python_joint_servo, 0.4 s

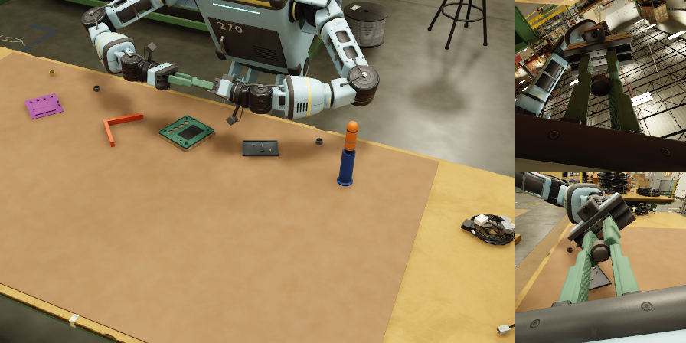R joints 90 47 -75 110 -21 30 -106, 468 -18 201, 0 100 0, 97 0 26, 24. L joints 91 46 -76 110 -20 29 49, 469 8 202, 0 -100 0, 77 0 64, 22. Torso joints 361. Base. Camera 1850 788 1161, -71 -30 -64, -40 92 2
right.servo_j([1.575, 0.824, -1.308, 1.912, -0.359, 0.528, -1.846])
right.gripper.move(0.024)
left.servo_j([1.590, 0.805, -1.328, 1.916, -0.357, 0.501, 0.856])
left.gripper.move(0.022)
torso.move(0.361)
base.move(0.000, 0.000, 0.000)

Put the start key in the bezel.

right.servo_j([1.575, 0.886, -1.296, 1.916, -0.352, 0.582, -1.828])
left.servo_j([1.625, 0.837, -1.369, 1.920, -0.413, 0.520, 0.852])
left.gripper.move(0.012)
